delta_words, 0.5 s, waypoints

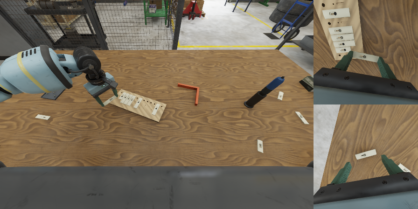R 769 430 86, -3 100 3, -65 -4 76, 88. L -239 413 323, -2 100 -1, -65 -2 -76, 72. Base. Head 0 55. Camera 1246, 0 82 57, 100 0 0

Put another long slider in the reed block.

R right 0 tipaway 0 L right 103 down 17 away 23 tipaway 1 ccw 17 close 4
